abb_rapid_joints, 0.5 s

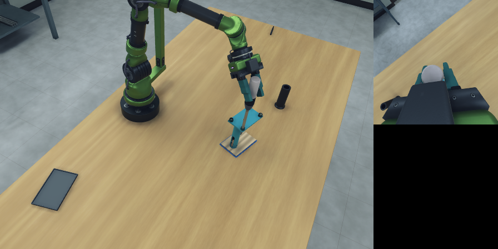R joints 16 3 26 100 -49 56 42, 475 -12 1075, 57 -30 -76, -50 -87 -3, 37. Camera 613 -773 1724, -30 61 -74, 87 48 4
MoveAbsJ [16.0,3.4,25.8,100.1,-48.6,55.5,41.8], vmax, fine, tool0;
g_MoveTo 37.1;

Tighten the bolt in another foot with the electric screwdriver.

MoveAbsJ [15.8,4.4,25.7,99.6,-49.1,55.8,42.1], vmax, fine, tool0;
g_MoveTo 27.1;
